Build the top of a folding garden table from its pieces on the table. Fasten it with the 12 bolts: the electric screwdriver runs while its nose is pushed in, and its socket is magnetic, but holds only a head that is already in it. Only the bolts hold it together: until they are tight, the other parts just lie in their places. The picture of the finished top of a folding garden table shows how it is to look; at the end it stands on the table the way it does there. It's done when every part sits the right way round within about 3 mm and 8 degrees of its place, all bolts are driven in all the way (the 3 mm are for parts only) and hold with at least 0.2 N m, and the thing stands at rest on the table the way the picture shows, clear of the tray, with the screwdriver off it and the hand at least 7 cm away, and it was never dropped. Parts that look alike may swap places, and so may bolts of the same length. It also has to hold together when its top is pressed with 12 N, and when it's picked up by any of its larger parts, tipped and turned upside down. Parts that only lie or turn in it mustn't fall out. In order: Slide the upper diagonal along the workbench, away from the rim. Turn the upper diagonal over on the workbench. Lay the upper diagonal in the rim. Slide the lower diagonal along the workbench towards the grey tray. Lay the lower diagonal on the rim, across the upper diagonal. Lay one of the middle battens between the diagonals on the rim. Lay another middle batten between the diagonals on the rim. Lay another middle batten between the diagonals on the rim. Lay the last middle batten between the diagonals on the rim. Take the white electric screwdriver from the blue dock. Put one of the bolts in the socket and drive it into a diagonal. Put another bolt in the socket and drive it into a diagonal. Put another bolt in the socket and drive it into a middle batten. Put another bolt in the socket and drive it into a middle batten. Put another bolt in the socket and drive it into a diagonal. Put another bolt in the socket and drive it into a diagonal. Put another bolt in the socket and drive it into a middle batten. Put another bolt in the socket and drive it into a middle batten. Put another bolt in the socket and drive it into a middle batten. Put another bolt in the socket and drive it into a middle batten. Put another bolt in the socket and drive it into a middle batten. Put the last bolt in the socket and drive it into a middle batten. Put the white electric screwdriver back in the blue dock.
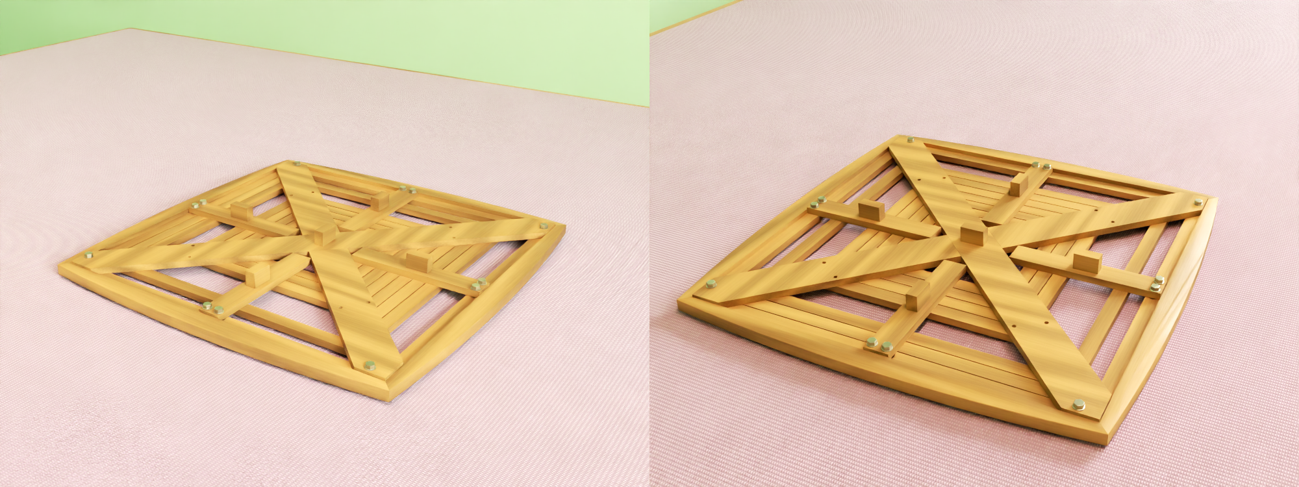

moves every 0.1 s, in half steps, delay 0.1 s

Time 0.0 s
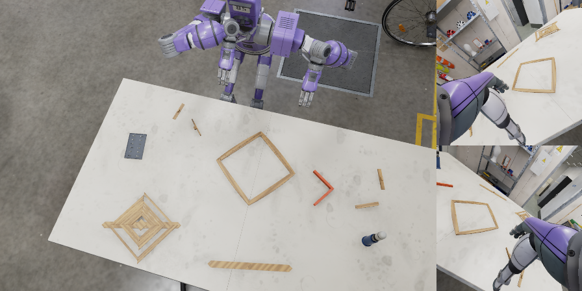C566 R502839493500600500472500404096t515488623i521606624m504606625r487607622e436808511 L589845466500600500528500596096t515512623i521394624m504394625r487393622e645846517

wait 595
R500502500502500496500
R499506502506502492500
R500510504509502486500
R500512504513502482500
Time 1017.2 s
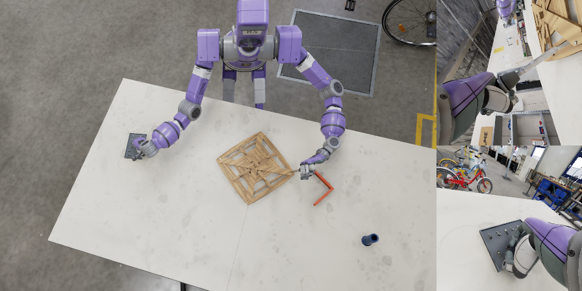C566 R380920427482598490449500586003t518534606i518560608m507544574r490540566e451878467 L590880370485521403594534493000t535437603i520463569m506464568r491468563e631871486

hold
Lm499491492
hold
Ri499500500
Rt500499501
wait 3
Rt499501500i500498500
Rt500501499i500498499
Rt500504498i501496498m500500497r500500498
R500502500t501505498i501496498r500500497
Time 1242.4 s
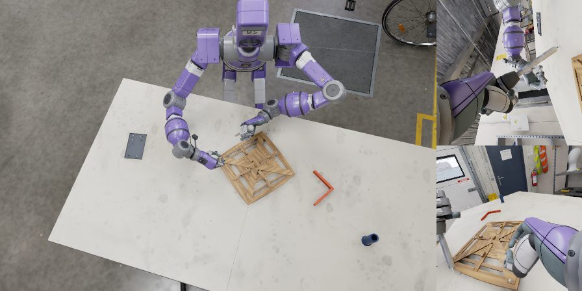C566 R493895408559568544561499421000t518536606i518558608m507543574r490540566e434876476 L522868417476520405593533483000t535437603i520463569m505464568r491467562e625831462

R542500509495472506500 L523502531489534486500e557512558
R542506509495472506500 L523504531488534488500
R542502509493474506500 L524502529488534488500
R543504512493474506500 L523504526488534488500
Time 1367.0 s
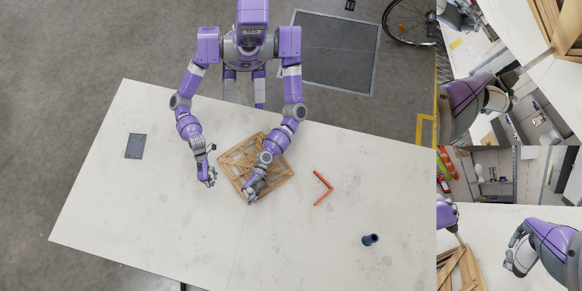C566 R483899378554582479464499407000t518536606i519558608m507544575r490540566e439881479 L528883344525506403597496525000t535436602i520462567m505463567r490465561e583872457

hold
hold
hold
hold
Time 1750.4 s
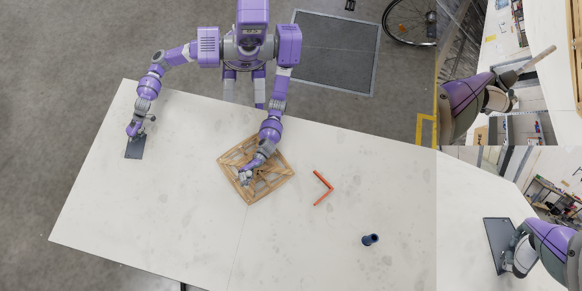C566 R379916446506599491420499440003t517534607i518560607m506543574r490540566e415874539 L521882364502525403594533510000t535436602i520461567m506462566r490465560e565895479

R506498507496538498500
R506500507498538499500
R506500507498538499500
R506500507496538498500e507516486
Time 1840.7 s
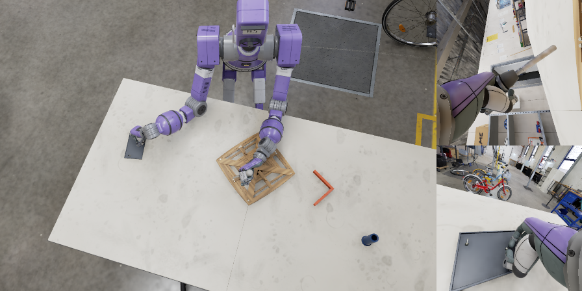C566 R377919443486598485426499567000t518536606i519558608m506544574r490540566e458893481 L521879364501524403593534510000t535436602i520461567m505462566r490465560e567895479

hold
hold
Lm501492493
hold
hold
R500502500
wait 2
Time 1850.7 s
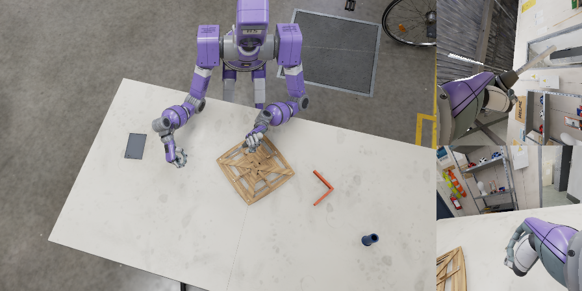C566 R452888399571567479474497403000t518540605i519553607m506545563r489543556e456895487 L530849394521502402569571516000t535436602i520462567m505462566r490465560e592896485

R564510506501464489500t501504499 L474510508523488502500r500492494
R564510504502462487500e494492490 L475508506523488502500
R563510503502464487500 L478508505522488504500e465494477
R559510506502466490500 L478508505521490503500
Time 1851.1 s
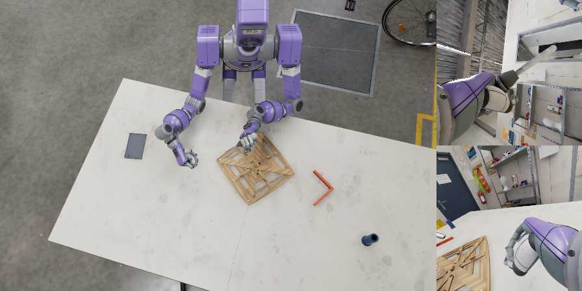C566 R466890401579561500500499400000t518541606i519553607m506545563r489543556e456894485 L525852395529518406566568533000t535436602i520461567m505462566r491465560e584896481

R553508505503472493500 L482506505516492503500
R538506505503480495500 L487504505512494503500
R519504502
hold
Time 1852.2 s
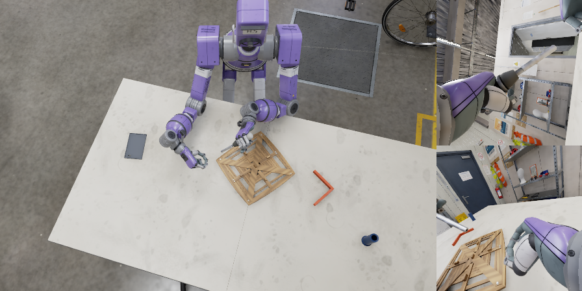C566 R474891402581557512515500401000t518541606i519553607m506545563r489543556e458893482 L522853396533526409563566541000t535436602i520461567m505462566r491465560e580894478

Le553450445
Le551442444
Le545438446
Le538434447
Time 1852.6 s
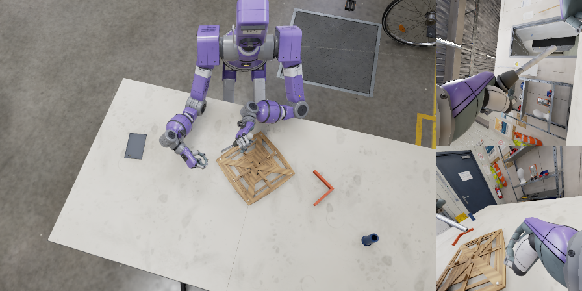C566 R474891402581557512515500401000t518541606i519553607m506545563r489543556e458893482 L522853396533525409563566541000t535436602i520462567m505462566r490465560e588887470

Le532432451
Le524434458
L500498500
hold
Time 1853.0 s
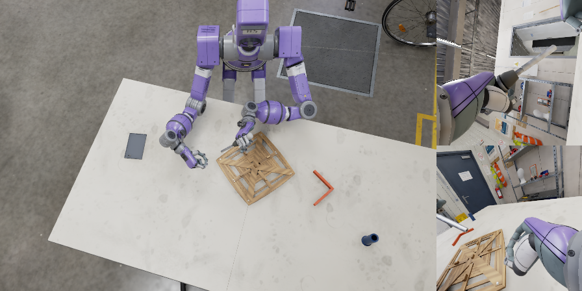C566 R474891402581557512515500401000t518541606i519553607m506545563r489543556e458893482 L522853396533525409563566541000t535436602i520462567m505462566r490465560e595873460

hold
Lm501492494
hold
hold
hold
hold
Lm499492493
hold
hold
hold
hold
Lm500492494
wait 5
Rt501504498
hold
Ri500497498
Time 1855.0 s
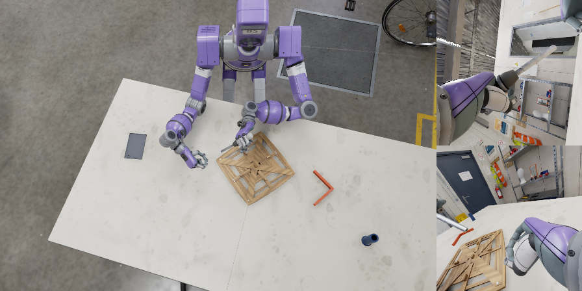C566 R474891402581557512515500401000t518541606i519553607m506545563r489543556e458893482 L522853396533526409563566541000t535436602i520462567m505462566r490465560e596872459

hold
L496500500496504498500
L488504497491512496500e513492500
L480506495483518494500
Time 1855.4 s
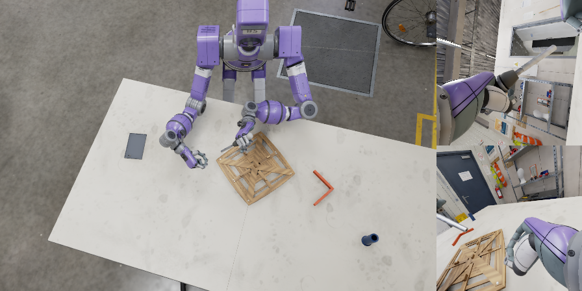C566 R474891402581557512515500401000t518541606i519553607m506545563r489543556e458893482 L522853396531523408565566538000t535436602i520462567m505462566r490465560e597871459

L477506493478522494500
L471508495476526495500
L472508493474528494500
L472508493474528494500
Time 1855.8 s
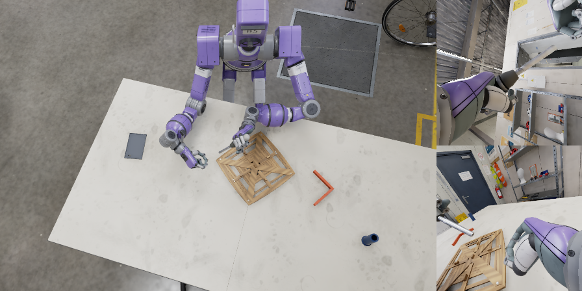C566 R474891402581557512515500401000t518541606i519553607m506545563r489543556e458893482 L516854395516506402572567516000t535436602i520462567m505462566r490465560e601871461

L472508493473528496500e509494500
L473508492474526499500
L474508490476526500500
L470514493479524501500
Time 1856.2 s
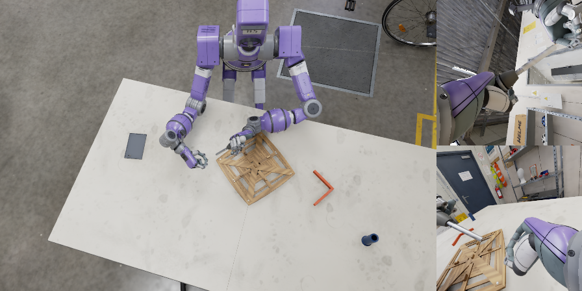C566 R474891402581558512515500401000t518541606i519553607m506545563r489543556e458893482 L509855393497487401574566489000t535436602i520462567m505462566r490465560e601870461

L469518492484518501500
L468520493491512500500r499493493
L471520495
L481516498
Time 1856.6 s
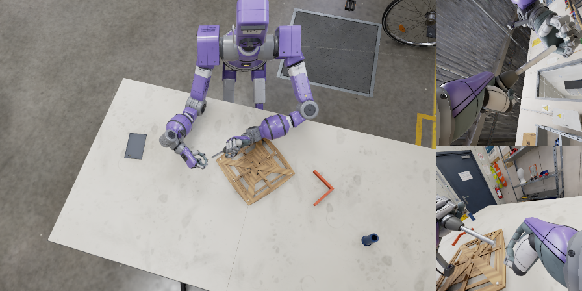C566 R474891402581558512515500401000t518541606i519553607m506545563r489543556e458893482 L502859392486477404572564474000t535436602i520462566m505462566r490465560e596871459

L492508498500500500500
hold
Lr500492494
hold
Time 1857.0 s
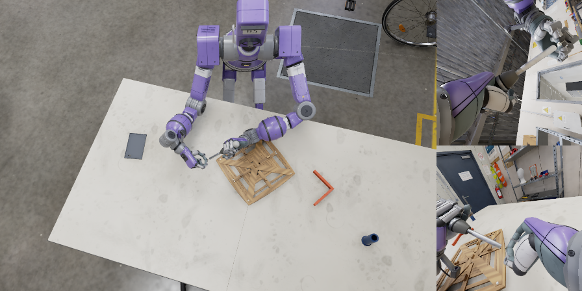C566 R474891402581557512515500401000t518541606i519553607m506545563r489543556e458893482 L500860391486476404572564473000t535436602i520461567m505462566r491465560e594872459

Li500491492
hold
hold
hold
Li501492491
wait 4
Rt500503498
hold
hold
Lm501492493
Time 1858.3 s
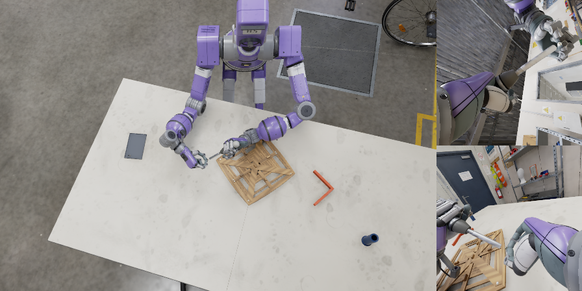C566 R474891402581557512515500401000t518541606i519553607m506545563r489543556e458893482 L500860391486476404572564473000t535436602i520461567m505462566r491465560e594872459

Lr499493494
hold
Li501492491
Lm500492494
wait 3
Lm499492494
hold
hold
R504498502
R509494504m500500501
R511492505i500498499r500500501
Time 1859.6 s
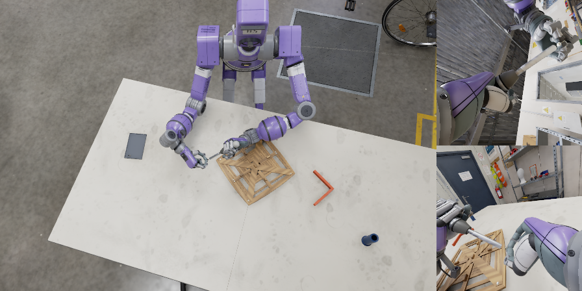C566 R475891403581557512515500401000t518541606i519553607m506545563r489543556e458893482 L500860391486476404572564473000t535436602i520461567m505462566r490465560e594872459

R509494504e493502506
R506494501m500500501 Lr499493493
Re484498506
R504496497m500500501r501500501 Lm500493493
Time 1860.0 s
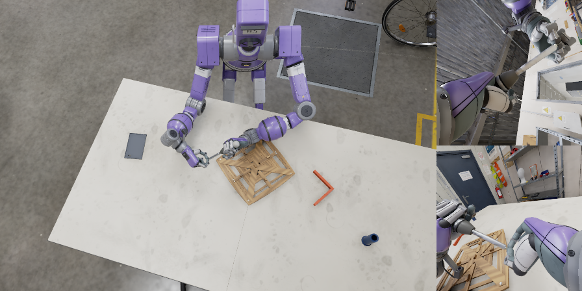C566 R476889403581558512515500401000t518541606i519554607m506545564r489543557e457894483 L500860391486476404572564473000t535436602i520461567m505462566r490465560e594872459

Re488500506
R502500501m500500501
R500502504t500502499
R500500504
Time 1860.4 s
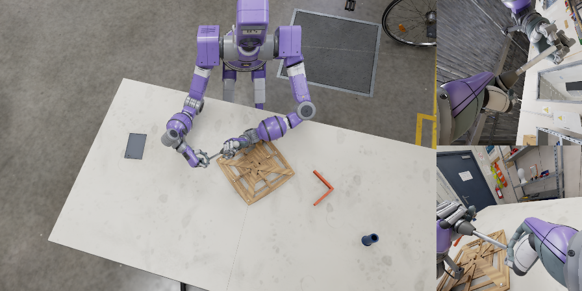C566 R476889403581558512515500401000t518541606i519554608m506545565r490543558e455894484 L500860391486476404572564473000t535436602i520462566m505463566r490465560e594872459

R498500504 Li501492491r500492494
R498498504
Lm500492494
R498498499
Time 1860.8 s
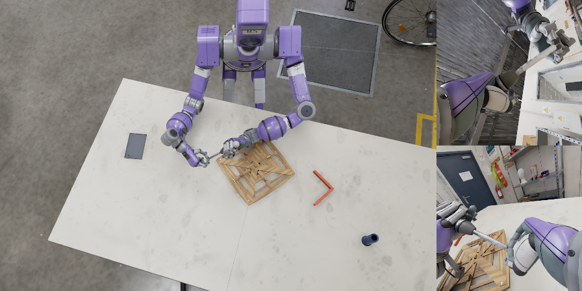C566 R476889404581557512515500401000t517541606i519554608m506545565r490543558e455894484 L500860391485476404572564473000t535436602i520462566m505463566r491465560e595872459

R499498497t500503498
R499498497
hold
R502500501i501497499
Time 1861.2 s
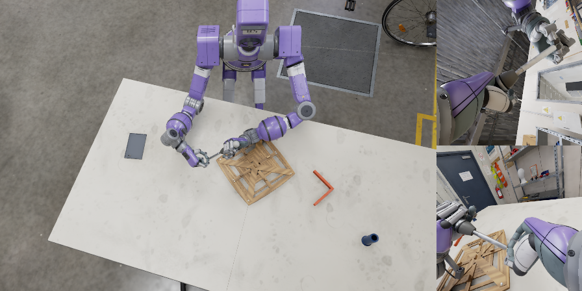C566 R476889403581557512515500401000t517541606i519554608m506545565r490543558e455894484 L500860391486476404572564473000t535436602i520462566m505463566r491465560e594872459

hold
hold
R498500499 Lr499492494
R496502500 Lm500492494
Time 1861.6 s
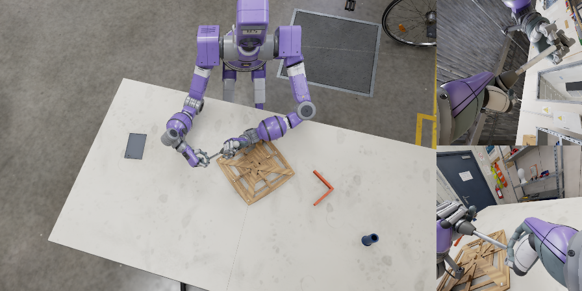C566 R476889403581557512515500401000t517541606i520554608m506545565r490543558e455894484 L500860391486476404572564473000t535436602i520462566m505463566r491465560e595872459

R494506499
R491510500i500497498
R489510499
R491508500t501503498
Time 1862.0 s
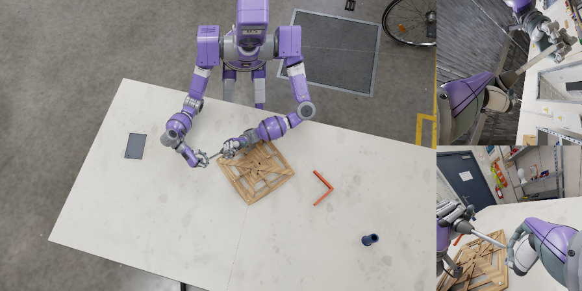C566 R475891403581557512515500401000t517542605i519553608m506545565r490543558e454894484 L500860391486476404572564473000t535436602i520461567m505462566r490465560e594872459

Rt501502499
R498502499
hold
R500498500
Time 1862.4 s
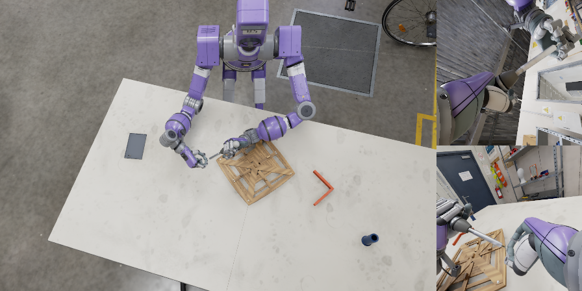C566 R474891403581557512515500401000t517542605i519553607m506545565r490543558e454894484 L501860391486476404572564473000t535436602i520462566m505462566r490465560e594872459

hold
hold
hold
hold
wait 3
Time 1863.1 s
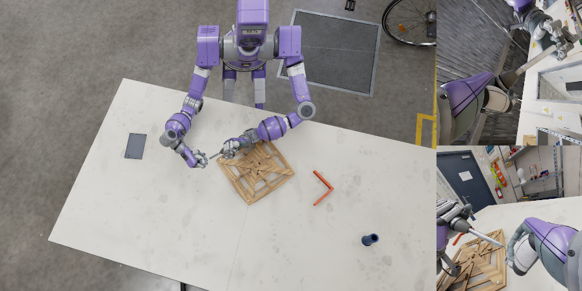C566 R474891403581557512515500401000t517542605i519553607m506545565r490543558e454893484 L500860391486476404572564473000t535436602i520462566m505462566r490465560e594872459

hold
hold
hold
hold
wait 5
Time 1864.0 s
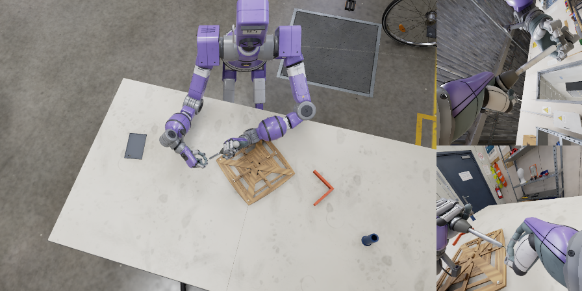C566 R474891403581557512515500401000t517542605i519553607m506545565r490543558e454893484 L500860391486476404572564473000t535436602i520462566m505462566r490465560e594872459

hold
Lr499492495
hold
Li500492491
Lm500492494
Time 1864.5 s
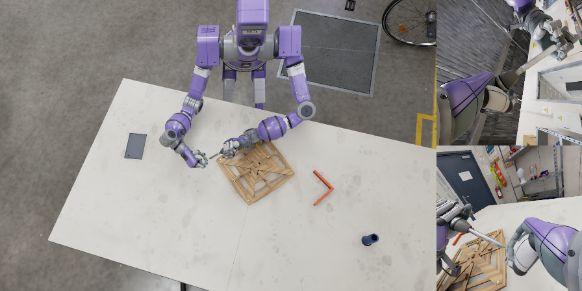C566 R474891403581557512515500401000t517542605i519553607m506545565r490543558e454893484 L500860391486476404572564473000t535436602i520461567m505462566r490465561e594872459

hold
Lr499492494
hold
Li501492491
hold
Lr500493493
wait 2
Rt501500500i500499499m500500502r500499502 L514492498501498498500
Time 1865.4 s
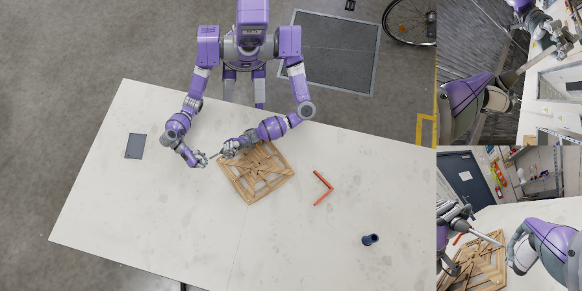C566 R474891403581557512515500401000t517542605i519553607m506545565r490543558e454893484 L500860391486476404572564473000t535436602i520461567m505462566r490465560e594872459

Rt500497501i499502500m500499505r500498505 L531486495503496495500
R497504501t500495502i499504501m500499507r500497507 L552494483505492485500
R496510500t500495502i500504501r500499507 L568508468508486475500
R506512496500498504500m500500505r500500504 L580516458510482469500
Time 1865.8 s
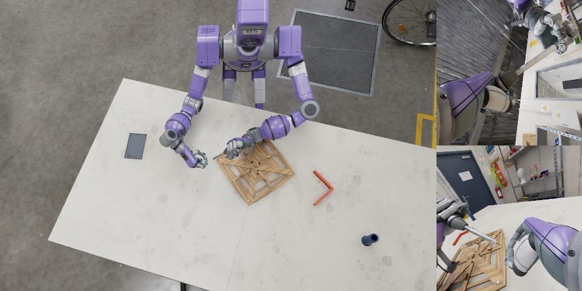C566 R474891403581557512515500401000t518540606i519555607m506544569r490541562e454894484 L506859390487478403576560476000t535436602i520461567m506462566r491465560e600870460

R522510495498496508500t500498500i500501500m500500502 L581516455511482468500i501492491e559466510
R539508492496494513500m500500502 L581514456513482468500
R546508491495492515500 L581510456512480470500
R551508491495492515500 L581514456515480469500e543458507
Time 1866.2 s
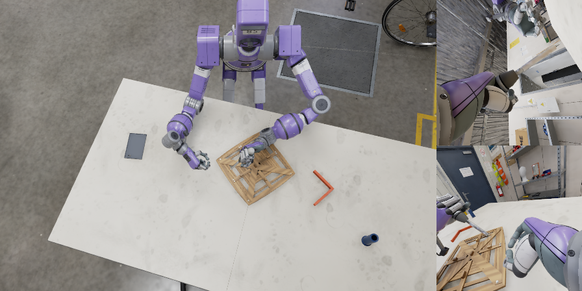C566 R478894402577562514518500402000t518537606i519557608m506543574r490540566e455894484 L523863381496486401590542491000t535436602i520461567m506462566r491465560e612864462

R553508490495492515500 L581516455515480469500
R553508490497492516500 L581518456516482470500
R551506491497492516500 L579518456516480470500e525448499
R550508493496492513500e499492493 L576518456516480470500
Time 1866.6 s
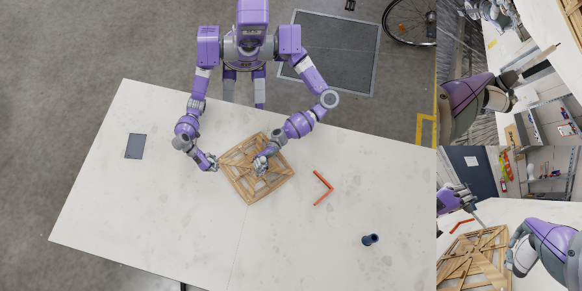C566 R489896400567572517524499403000t517536606i519557608m507543574r490540566e460893481 L543867370510496401598519509000t535436602i520461567m506462566r491465560e621853463

R550510493496492513500 L577516455518480471500
R548510492496492513500 L566522463516484476500
R544506492496494513500 L545528475512490484500
R534506494497494512500 L524534487509494491500
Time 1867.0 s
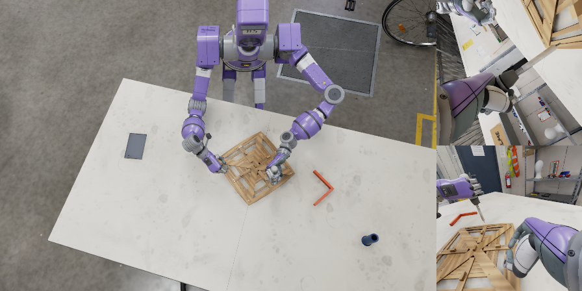C566 R499898398559579518530499405000t517536606i519557608m507543574r490540566e461892479 L557872362522503402598498522000t535436602i520461567m506462566r491465560e623846463

R524504496498496508500e497494492 L506532496
R512502497498498504500 L500524500
hold
R502500501
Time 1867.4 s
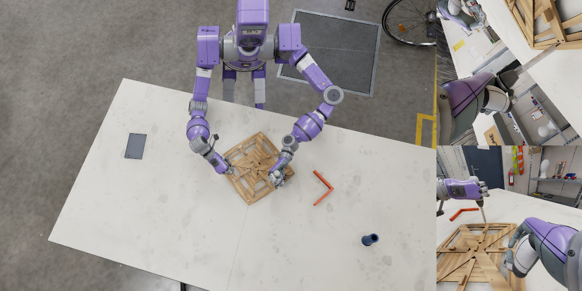C566 R503899397554582518532500405000t517536606i519557608m507543574r490540566e461891478 L559878361524504403597495524000t535436602i520461567m506462566r491465560e622848462

Lm500493493r499492494
hold
hold
R500500500
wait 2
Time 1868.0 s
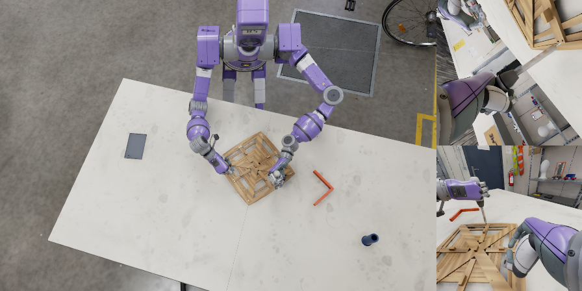C566 R504899397554582518532500405000t517536606i519557608m507543574r490540566e461891478 L559878361524504403597495524000t535436602i520462567m506463566r490465560e622848462

hold
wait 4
Lm499492494
hold
hold
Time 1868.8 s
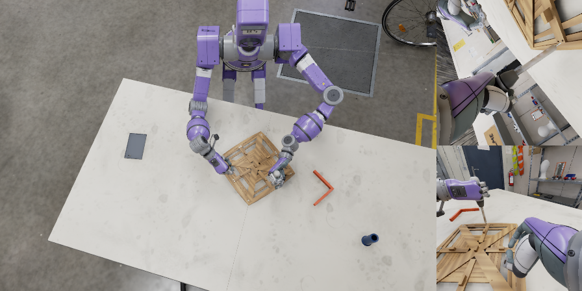C566 R504899397555582518532499405000t517536606i519557608m507543574r490540566e461891478 L559878361524504403597495524000t535436602i520461567m505462566r490465560e622848462

Lm500492494
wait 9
Lm501492494
hold
hold
hold
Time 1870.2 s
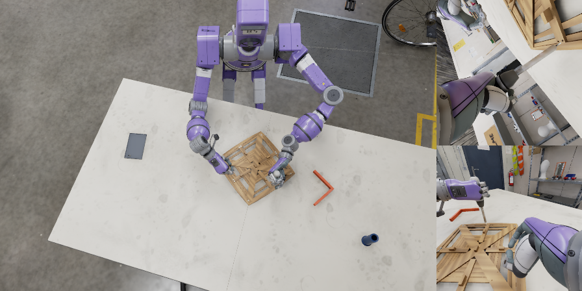C566 R504899397554582518532499405000t517536606i519557608m507543574r490540566e461891478 L559878361524504403597495524000t535436602i520461567m506462566r490465560e622848462

hold
hold
hold
Lm499492494
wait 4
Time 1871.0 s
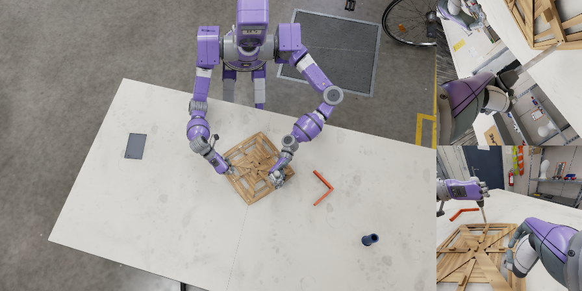C566 R504899397554582518532499405000t517536606i519557608m507543574r490540566e461891478 L559878361524504403597495524000t535436602i520461567m505462566r490465560e622848462

hold
hold
hold
hold
hold
hold
hold
Lm500493493
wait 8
Lm501492494
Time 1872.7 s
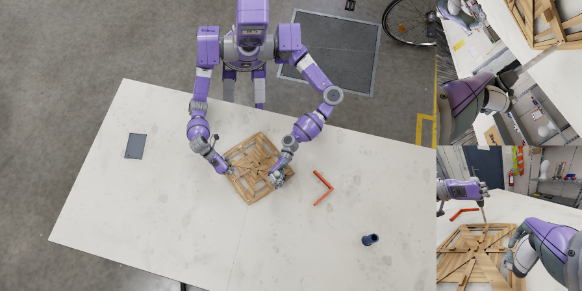C566 R504899397554582518532499405000t517536606i519557608m507543574r490540566e461891478 L559878361524504403597495524000t535436602i520461567m506463566r490465560e622848462

hold
hold
Lm500492494r500493493
hold
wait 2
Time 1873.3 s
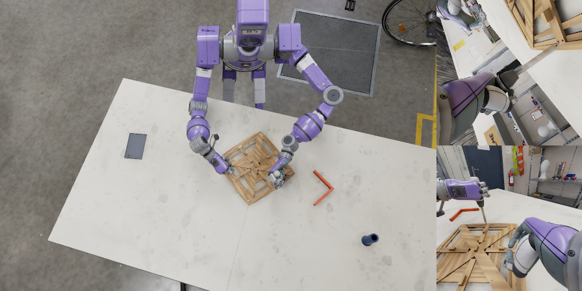C566 R504899397554582518532499405000t517536606i519557608m507543574r490540566e461891478 L559878361524504403597495524000t535436602i520461567m506462566r491465560e622848462

L499500502
L497504501m499492494
L497510501
L496510498
L498510499r499492494
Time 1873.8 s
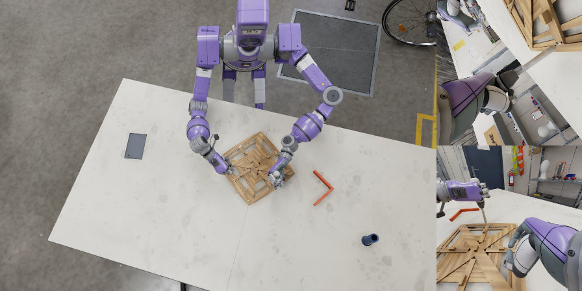C566 R504899397554582518532499405000t517536606i519557608m507543574r490540566e461891478 L559879361524504403597495524000t535436602i520462567m505462566r491465560e621849462

L497508501
L499508502
L500506500
L500506500e497498496
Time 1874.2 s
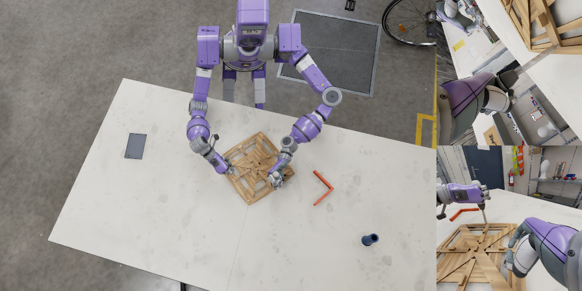C566 R504899397554582518532499405000t517536606i519557608m507543574r490540566e461891478 L559881361524504403597495524000t535436602i520461567m505462566r491465560e621850462

L500506500
hold
L500500500
hold
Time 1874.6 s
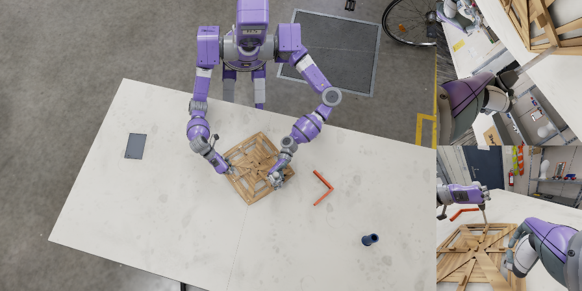C566 R504899397554582518532499405000t517536606i519557608m507543574r490540566e461891478 L559881361524505403597495523000t535436602i520461567m505462566r490465560e621850462

hold
hold
Lm501492494
hold
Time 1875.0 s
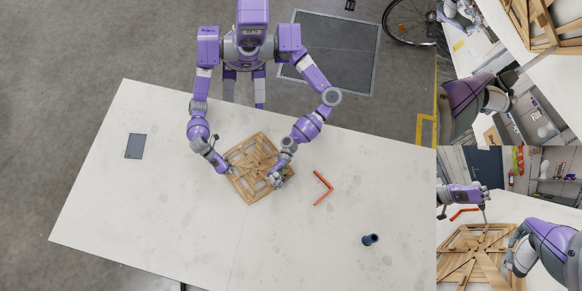C566 R504899397554582518532499405000t517536606i519557608m507543574r490540566e461891478 L559881361524505403597495523000t535436602i520461567m505462566r490465560e621850462

hold
hold
hold
hold
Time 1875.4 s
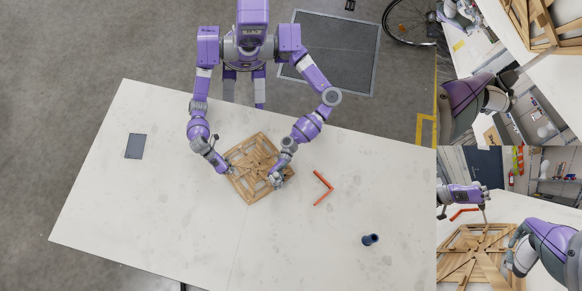C566 R504899397554582518532499405000t517536606i519557608m507543574r490540566e461891478 L559881361524505403597495523000t535436602i520461567m506462566r490465560e621850462

hold
Lm499492494
hold
hold
